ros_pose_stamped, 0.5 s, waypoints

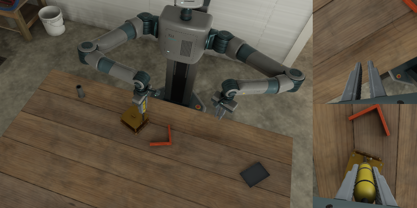R 541 -87 220, -1 0 -100, 98 -18 -1, 31. L 446 331 218, 0 0 -100, -36 -93 0, 14. Base. Camera 1308 218 1468, -54 -16 -82, -32 95 2
right_pose: {position: {x: 0.5412, y: -0.0866, z: 0.2202}, orientation: {x: -0.767, y: -0.641, z: 0.003, w: 0.005}}
right_gripper: {position: 0.0310}
left_pose: {position: {x: 0.4461, y: 0.3305, z: 0.2178}, orientation: {x: 0.983, y: -0.185, z: 0.001, w: 0.001}}
left_gripper: {position: 0.0142}
base: {forward: 0.0000, left: 0.0000, turn_left: 0.000}

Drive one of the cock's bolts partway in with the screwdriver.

right_pose: {position: {x: 0.5406, y: -0.0868, z: 0.2255}, orientation: {x: -0.769, y: -0.639, z: 0.000, w: 0.001}}
right_gripper: {position: 0.0000}
left_pose: {position: {x: 0.4459, y: 0.3308, z: 0.2179}, orientation: {x: 0.983, y: -0.185, z: -0.002, w: 0.000}}
base: {forward: -0.0002, left: 0.0000, turn_left: 0.000}
